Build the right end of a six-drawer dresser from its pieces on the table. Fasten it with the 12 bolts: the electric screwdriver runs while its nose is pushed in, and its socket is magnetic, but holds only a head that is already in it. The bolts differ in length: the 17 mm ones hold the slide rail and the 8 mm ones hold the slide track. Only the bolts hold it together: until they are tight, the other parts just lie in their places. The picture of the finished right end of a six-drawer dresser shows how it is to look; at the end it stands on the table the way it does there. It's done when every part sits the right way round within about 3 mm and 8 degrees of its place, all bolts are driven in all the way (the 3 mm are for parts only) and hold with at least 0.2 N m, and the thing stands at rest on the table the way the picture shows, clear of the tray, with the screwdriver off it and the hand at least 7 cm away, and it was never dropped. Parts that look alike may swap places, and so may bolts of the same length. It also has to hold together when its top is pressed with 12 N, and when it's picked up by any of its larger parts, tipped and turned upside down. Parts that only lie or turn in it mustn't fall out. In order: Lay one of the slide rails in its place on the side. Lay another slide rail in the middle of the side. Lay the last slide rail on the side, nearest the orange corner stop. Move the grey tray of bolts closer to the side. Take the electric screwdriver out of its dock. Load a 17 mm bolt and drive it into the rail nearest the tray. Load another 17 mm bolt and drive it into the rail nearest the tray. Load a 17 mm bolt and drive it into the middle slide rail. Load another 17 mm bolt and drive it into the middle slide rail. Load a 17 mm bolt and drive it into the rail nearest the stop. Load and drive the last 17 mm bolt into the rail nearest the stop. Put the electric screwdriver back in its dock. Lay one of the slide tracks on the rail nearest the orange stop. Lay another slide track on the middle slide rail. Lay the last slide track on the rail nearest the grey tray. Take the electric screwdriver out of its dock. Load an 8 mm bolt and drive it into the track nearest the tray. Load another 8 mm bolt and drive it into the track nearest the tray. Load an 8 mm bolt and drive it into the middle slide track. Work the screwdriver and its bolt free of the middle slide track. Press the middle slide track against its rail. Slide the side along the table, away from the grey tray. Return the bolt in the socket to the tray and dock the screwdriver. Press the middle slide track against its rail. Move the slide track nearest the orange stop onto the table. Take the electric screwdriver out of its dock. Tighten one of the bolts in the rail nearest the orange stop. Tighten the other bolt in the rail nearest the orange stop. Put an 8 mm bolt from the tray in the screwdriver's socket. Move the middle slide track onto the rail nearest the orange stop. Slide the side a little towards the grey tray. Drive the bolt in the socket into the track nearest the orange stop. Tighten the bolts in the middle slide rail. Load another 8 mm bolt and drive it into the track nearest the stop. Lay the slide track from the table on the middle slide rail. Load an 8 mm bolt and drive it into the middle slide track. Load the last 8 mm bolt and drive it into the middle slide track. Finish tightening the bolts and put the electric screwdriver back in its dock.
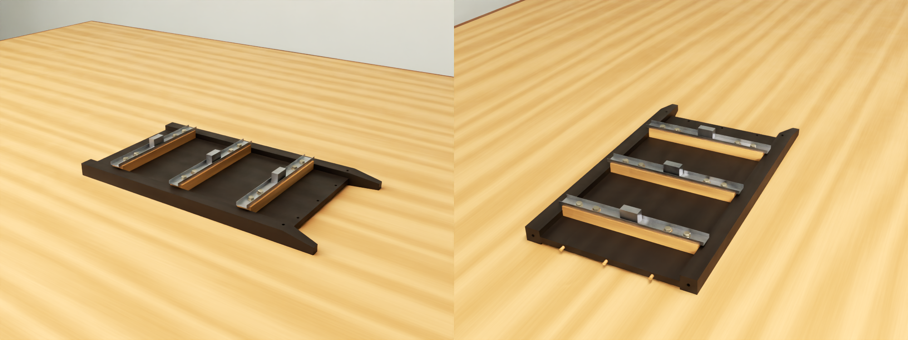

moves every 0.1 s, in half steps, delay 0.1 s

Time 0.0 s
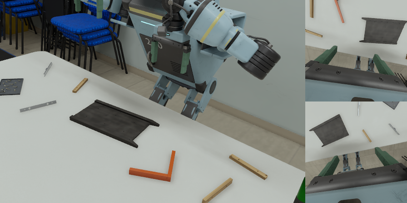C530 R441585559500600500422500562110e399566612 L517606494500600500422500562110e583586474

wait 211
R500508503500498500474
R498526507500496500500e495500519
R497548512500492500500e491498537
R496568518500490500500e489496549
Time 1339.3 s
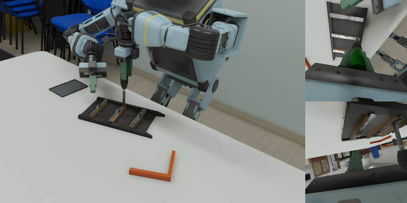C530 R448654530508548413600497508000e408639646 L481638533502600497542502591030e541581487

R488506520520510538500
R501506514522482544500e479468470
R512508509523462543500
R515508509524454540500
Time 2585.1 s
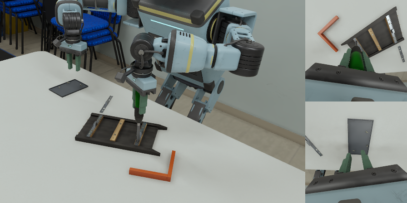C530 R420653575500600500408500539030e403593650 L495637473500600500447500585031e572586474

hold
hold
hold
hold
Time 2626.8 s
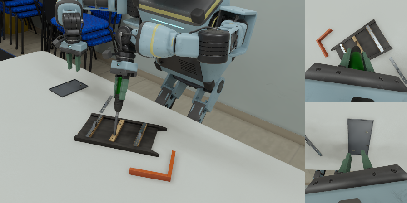C530 R420653575500600500408500539030e403593650 L477641496491589455446534577031e548581482

L500484497502500499500
L498480494504500499500
L486480488509500498500
L470482481516500498500
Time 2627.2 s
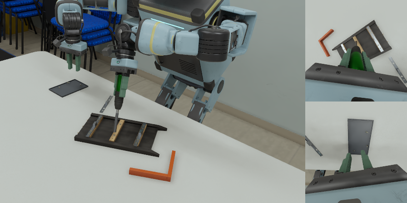C530 R420653575500600500408500539030e403593650 L477638495491589455446534578031e548580482

L448482472526500495500
L433478466531500494500
L430476466531500494500
L437476468529500495500
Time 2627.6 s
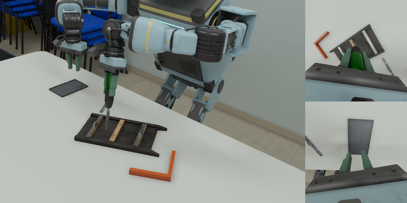C530 R420653575500600500408500539030e403593650 L467634490495596472447521582031e544581484

L445480469528500496500
L454484470523500497500
L458486472520500497500
L470502481513500497500
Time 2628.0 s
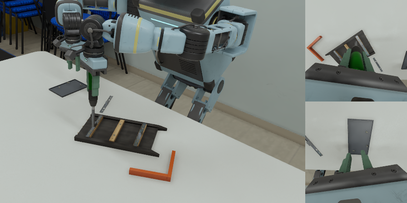C530 R420653575500600500408500539030e403593650 L455630483499600493448505585031e532582491

L484522492506500498500
L495524496
hold
hold
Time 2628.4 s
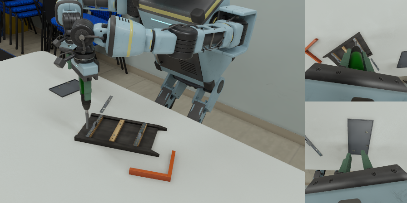C530 R420653575500600500408500539030e403593650 L450633480501600500448500585031e525585497

hold
L500498500
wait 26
L503500500
L508506504
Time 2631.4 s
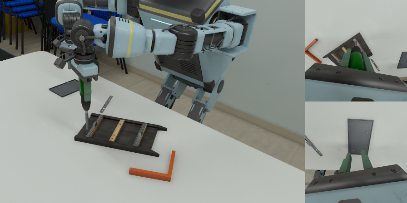C530 R420653575500600500408500539030e403593650 L450633480501600500448501585031e525585497

L511510507
L506514505
L502514503
L500510500
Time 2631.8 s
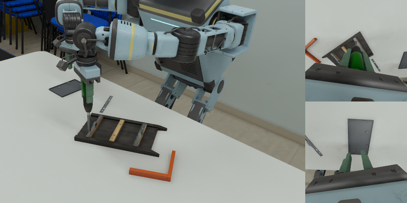C530 R420653575500600500408500539030e403593650 L452636481500600500448501585031e527586495

L500504497
hold
hold
hold
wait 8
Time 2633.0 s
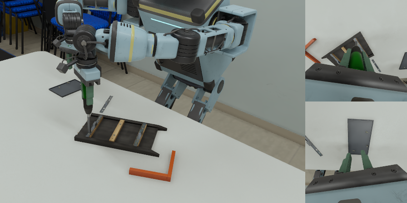C530 R420653575500600500408500539030e403593650 L452637481501600500448501585031e527587494

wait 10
L498500501
L498502504
L498502504
L498502501
hold
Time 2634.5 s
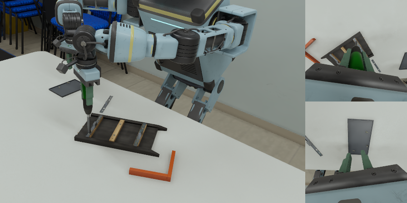C530 R420653575500600500408500539030e403593650 L452638481501600500448501585031e527587495

L502500499
hold
hold
hold
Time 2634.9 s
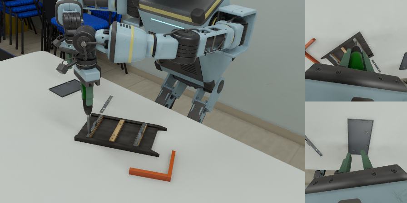C530 R420653575500600500408500539030e403593650 L452638481500600500448501585031e527587495

hold
hold
hold
hold
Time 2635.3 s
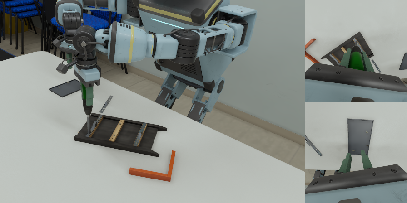C530 R420653575500600500408500539030e403593650 L452638481500600500448501585031e527587495

L500502500
L501504502
hold
L500504500
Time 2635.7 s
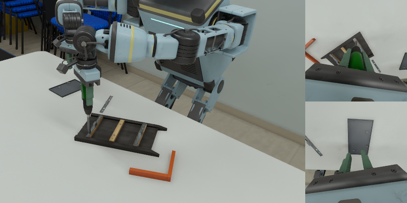C530 R420653575500600500408500539030e403593650 L452638481500600499448501585031e527587494

hold
hold
hold
hold
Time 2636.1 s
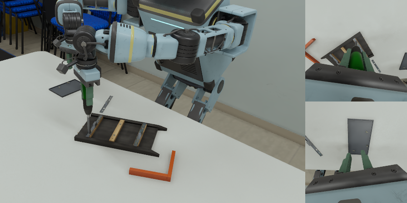C530 R420653575500600500408500539030e403593650 L452638481500600499448501585031e527587495

hold
hold
hold
hold
